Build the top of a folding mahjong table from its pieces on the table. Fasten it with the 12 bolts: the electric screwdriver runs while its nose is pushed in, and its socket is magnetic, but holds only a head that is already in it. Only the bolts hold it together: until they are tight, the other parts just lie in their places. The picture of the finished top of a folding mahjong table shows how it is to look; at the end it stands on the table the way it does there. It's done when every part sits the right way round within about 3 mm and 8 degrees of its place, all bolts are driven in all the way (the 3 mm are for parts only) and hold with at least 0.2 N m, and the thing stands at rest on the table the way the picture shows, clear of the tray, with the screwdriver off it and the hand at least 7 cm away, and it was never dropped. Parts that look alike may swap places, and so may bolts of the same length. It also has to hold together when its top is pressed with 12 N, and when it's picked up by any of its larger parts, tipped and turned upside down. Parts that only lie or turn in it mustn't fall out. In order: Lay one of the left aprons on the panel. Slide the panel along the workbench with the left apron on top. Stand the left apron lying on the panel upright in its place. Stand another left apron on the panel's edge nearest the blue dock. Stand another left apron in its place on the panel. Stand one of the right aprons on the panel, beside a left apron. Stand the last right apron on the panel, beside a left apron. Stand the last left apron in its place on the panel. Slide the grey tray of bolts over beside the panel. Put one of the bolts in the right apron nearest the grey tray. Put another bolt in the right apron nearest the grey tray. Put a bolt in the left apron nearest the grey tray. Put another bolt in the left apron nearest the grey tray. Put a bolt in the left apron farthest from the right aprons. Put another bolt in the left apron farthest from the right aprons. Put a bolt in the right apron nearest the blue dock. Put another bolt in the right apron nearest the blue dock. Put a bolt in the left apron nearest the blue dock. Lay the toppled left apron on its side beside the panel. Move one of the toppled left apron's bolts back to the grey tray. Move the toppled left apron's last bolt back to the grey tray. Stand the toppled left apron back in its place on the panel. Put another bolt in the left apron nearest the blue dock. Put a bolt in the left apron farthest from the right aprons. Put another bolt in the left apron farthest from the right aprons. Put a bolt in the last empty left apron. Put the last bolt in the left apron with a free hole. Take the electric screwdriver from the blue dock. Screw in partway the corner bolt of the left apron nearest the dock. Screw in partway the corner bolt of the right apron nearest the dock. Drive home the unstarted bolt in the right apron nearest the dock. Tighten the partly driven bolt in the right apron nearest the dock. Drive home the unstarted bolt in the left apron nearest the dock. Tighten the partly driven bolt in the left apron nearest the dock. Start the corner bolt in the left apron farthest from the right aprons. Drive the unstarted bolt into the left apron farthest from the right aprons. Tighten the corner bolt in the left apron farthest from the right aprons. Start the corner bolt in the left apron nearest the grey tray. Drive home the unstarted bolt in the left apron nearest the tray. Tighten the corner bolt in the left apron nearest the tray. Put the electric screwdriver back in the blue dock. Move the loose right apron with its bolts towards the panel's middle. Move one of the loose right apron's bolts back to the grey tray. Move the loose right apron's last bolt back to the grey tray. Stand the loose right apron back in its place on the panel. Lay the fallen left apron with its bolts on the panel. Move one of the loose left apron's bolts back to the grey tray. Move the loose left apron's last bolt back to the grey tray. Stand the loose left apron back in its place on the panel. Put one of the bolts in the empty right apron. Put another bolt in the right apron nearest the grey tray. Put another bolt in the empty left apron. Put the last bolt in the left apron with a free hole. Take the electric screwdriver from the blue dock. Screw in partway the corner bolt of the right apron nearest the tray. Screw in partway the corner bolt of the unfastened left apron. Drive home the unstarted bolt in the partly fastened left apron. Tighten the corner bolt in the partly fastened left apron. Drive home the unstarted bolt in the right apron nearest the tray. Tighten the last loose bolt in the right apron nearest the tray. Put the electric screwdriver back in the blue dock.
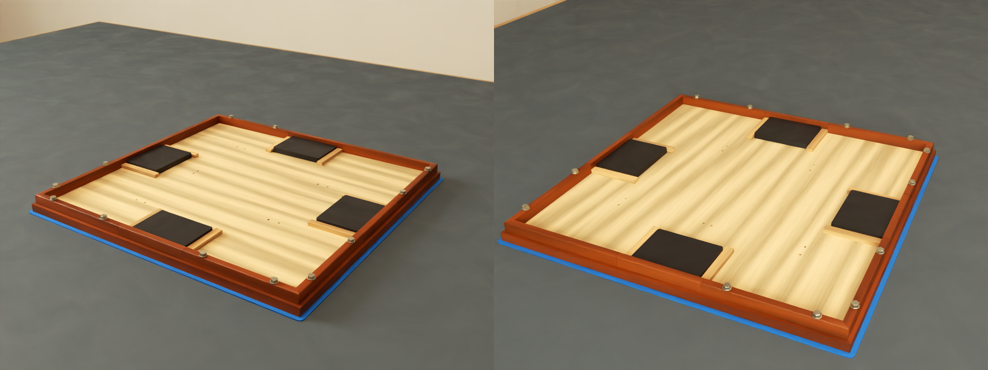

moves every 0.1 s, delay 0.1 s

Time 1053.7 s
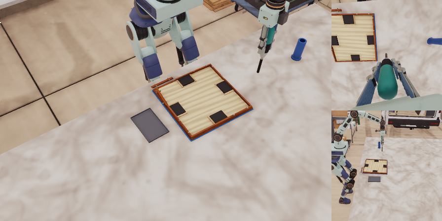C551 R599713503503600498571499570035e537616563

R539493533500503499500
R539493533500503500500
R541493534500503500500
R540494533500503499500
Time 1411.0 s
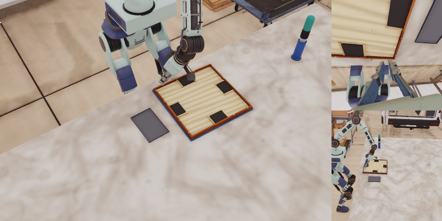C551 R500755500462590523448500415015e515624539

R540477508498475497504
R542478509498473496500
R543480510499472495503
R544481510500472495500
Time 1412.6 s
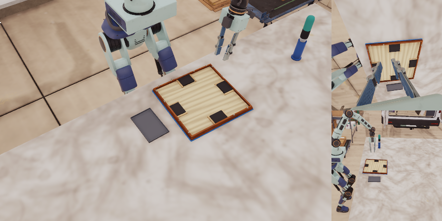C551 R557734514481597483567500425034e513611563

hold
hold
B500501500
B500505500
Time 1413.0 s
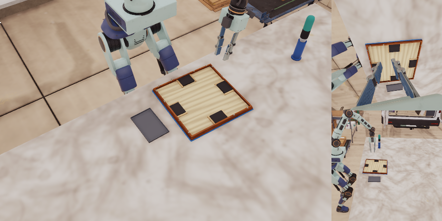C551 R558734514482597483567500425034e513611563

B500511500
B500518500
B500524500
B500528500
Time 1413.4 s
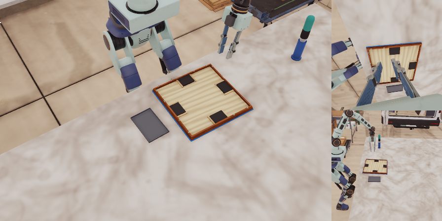C551 R562734517482597483567500425034e516611565

B500531500
B500533500
B500535500
B500535500
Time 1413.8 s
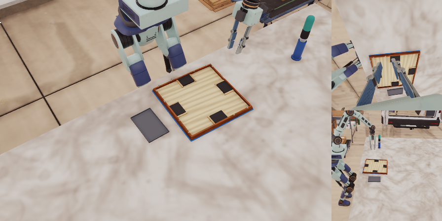C551 R573734525482597483567500425034e527611573

B500533500
B500530500
B500527500
B500523500
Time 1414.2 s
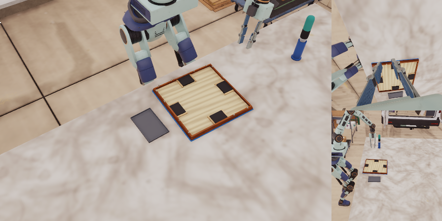C551 R585734533482597483567500425035e539611581

B500517500
B500511500
B500505500
hold
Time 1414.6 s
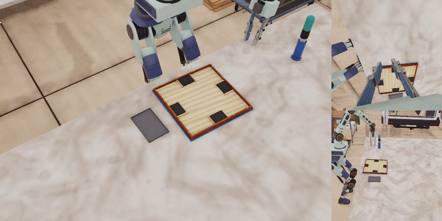C551 R591734537482597483567500425034e546611586

hold
hold
hold
hold
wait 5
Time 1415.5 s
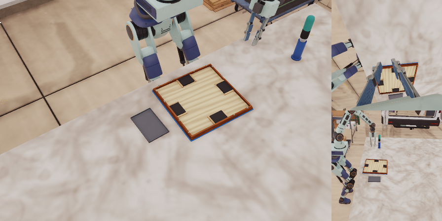C551 R591734536482597483567500425034e546611586

hold
R501499500500499500500
R504495501500497500500
R510488503501494499505
R519480505502489498500
R526473506502483498505
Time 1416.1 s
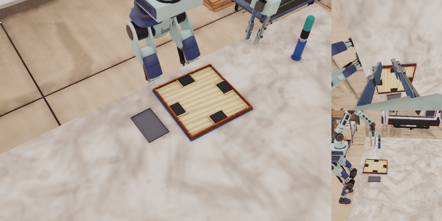C551 R594731537484597483572500430040e544610586

R534470508503478498500
R539470510504475498504
R542473510504473498500
R545476511504472498503
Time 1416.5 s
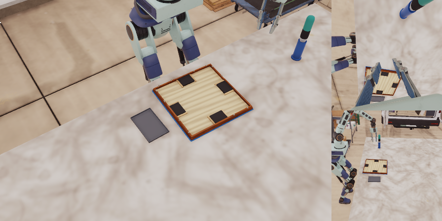C551 R609718541493598484591500458044e543610586

R546479511505471499500
R546481512505471499504
R548484512506469499500
R548488512506469500503
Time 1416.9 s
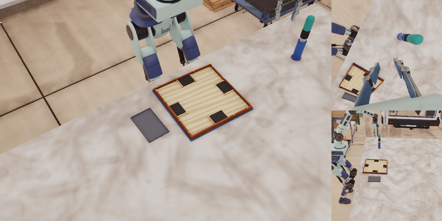C551 R626710546499599489600500495052e548613583

R548493511505469501500
R545498512504471501500
R538505510504476501500
R528510506503482501500
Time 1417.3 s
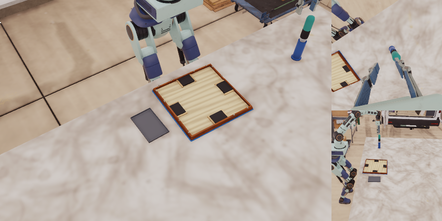C551 R647706551501600497592501540056e562626578

R516510503502489500500
R507507502500495499505
R502503500500499499500
hold
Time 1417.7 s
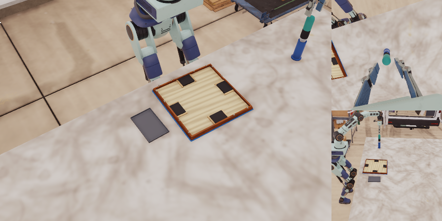C551 R655709553500600500582500557058e570637576

R500501500500500500496
hold
hold
hold
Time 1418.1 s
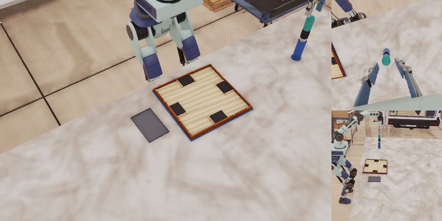C551 R655710553500600500582500557057e570636576

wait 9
R500501500
R500503500
R500508499500500500503
R500516498
R500523498500500500497
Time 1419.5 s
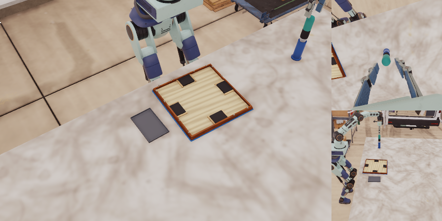C551 R655711553500600500582500557058e570637576

R499528498
R499531499500500500495
R500533500
R501533501
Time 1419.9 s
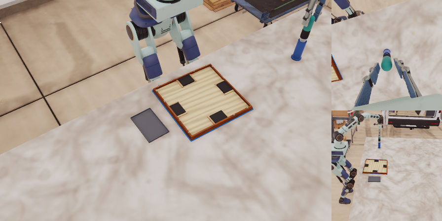C551 R655723553500600500582500557052e571639575

R500531500
R500526500500500499495
R500519500
R500513500
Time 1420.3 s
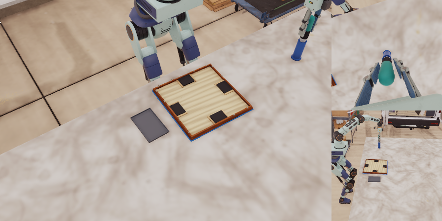C551 R655736553500600500582500557046e573642574

R500508500
R500504500
hold
hold
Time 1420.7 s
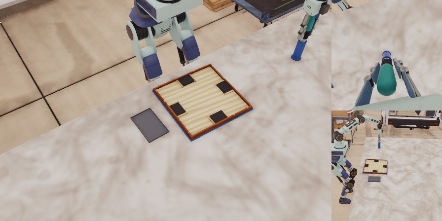C551 R655740553500600500583499557046e573643574

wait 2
R500500500500500500460
R500500500500500500460
R500500500500500500460
R500500500500500501465
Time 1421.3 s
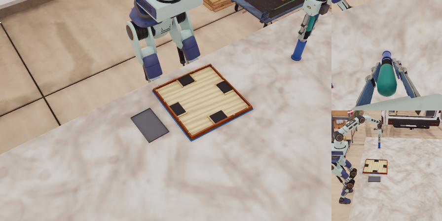C551 R655740553501600500583499557035e573643574

hold
hold
hold
hold
hold
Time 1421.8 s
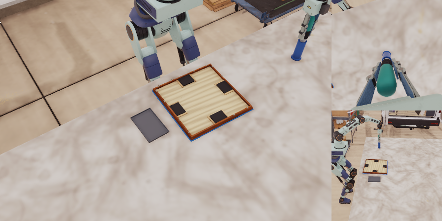C551 R655740553500600500583500557035e574644574

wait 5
R500498500
R500496500
R500488500
R500479500
R500468500
R500461501
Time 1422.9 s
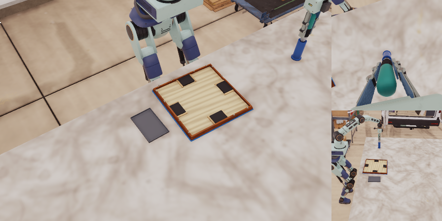C551 R655734553500600500583500556035e572641574

R500457501
R499456500
R492460498
R483466495
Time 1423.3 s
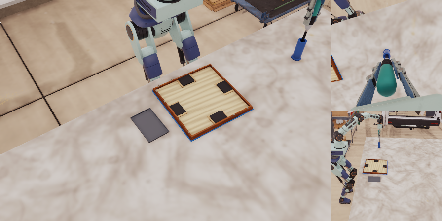C551 R655719553500600500582500557035e570638576

R470478491
R460489488
R453496486e462467495
R450500485
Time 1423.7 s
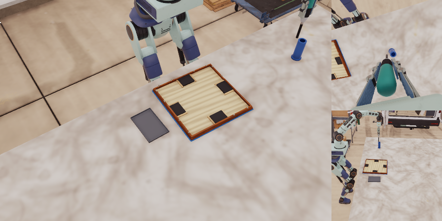C551 R643709549500600500582500557035e560625575

R449502485
R450503486
R450504485
R449504483
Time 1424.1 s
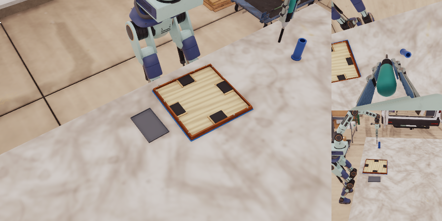C551 R619711542501600500582499557035e540611575

R450504483
R450504484
R449504484
R450504484
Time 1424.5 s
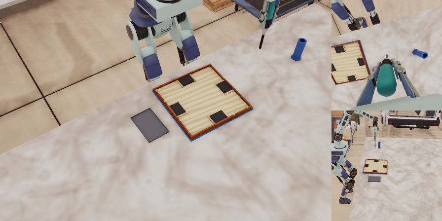C551 R597713534501600500582499557035e528605578

R450505484
R451506483
R451506483
R450506483
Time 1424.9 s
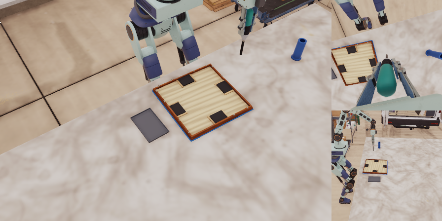C551 R575716527500600500582499557035e519602580

R450505483
R449505482
R450506482
R451506482
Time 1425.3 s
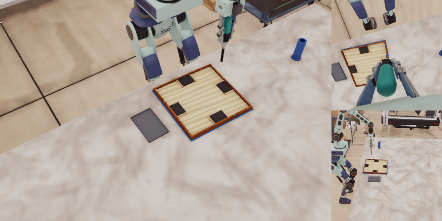C551 R556718520501600500582499557035e514601581

R452506483
R452506483
R451506483
R451506482
